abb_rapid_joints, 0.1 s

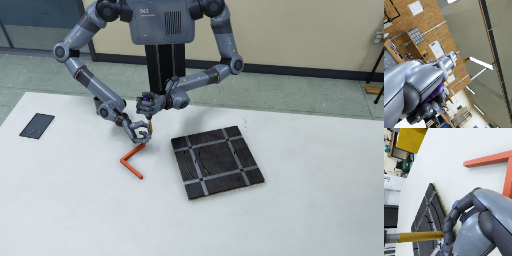R joints 6 54 -53 108 15 5 143, 490 -62 91, 11 99 6, 82 -6 -57, 0, tips 17 39 107, 24 50 109, 6 44 68, -13 42 60. L joints 12 24 -51 112 43 12 69, 481 -121 276, -5 -96 27, -97 -1 -23, 0, tips 69 -94 79, 25 -47 84, 6 -35 72, -13 -36 71. Torso joints 658. Base. Camera 1411 42 1087, -69 5 -73, 7 100 0
T_ROB_R: MoveAbsJ [6.0,54.0,-53.2,108.0,14.8,5.2,142.6], vmax, fine, tool0;
T_ROB_R: g_MoveTo 0.0;
T_ROB_R: Set_thumb [17.4,39.5,107.2];
T_ROB_R: Set_index [24.2,50.1,109.1];
T_ROB_R: Set_middle [5.6,44.1,67.6];
T_ROB_R: Set_ring [-13.4,41.5,60.5];
T_ROB_L: MoveAbsJ [11.8,23.8,-50.6,112.0,42.9,11.9,69.2], vmax, fine, tool0;
T_ROB_L: g_MoveTo 0.0;
T_ROB_L: Set_thumb [69.3,-93.9,79.0];
T_ROB_L: Set_index [24.6,-46.6,83.9];
T_ROB_L: Set_middle [5.6,-35.0,71.5];
T_ROB_L: Set_ring [-12.7,-36.5,71.2];
Set_torso [657.6];
Set_base [0.0,0.0,0.0];

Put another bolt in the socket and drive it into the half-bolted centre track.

T_ROB_R: MoveAbsJ [-5.3,43.5,-43.0,110.7,10.4,-3.0,138.1], vmax, fine, tool0;
T_ROB_R: Set_thumb [19.4,42.5,105.3];
T_ROB_R: Set_index [24.3,47.3,106.5];
T_ROB_R: Set_ring [-13.2,41.6,60.4];
T_ROB_L: MoveAbsJ [11.7,23.7,-50.5,112.1,42.8,11.7,69.1], vmax, fine, tool0;
T_ROB_L: Set_thumb [67.2,-95.3,79.3];
T_ROB_L: Set_index [24.6,-46.1,81.8];
T_ROB_L: Set_middle [5.6,-36.7,67.9];
T_ROB_L: Set_ring [-12.7,-37.5,68.4];
Set_base [0.0,-0.1,0.0];
